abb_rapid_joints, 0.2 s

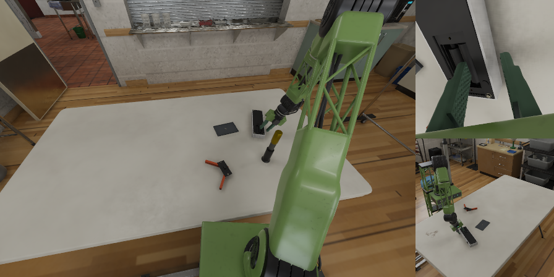R joints 19 44 115 42 33 -50, 760 -143 30, 5 37 -93, -11 -92 -37, 38. Torso joints 587. Base. Head 2 48. Camera 19 197 747, 67 2 -74, 3 -100 0
MoveAbsJ [18.5,44.4,114.6,42.1,32.9,-50.0], vmax, fine, tool0;
g_MoveTo 38.2;
Set_torso [586.9];
Set_base [0.0,0.0,0.0];
Set_head [1.9,47.9];

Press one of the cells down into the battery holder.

MoveAbsJ [18.5,44.5,114.6,42.3,32.9,-50.2], vmax, fine, tool0;
Set_base [0.1,0.0,0.0];
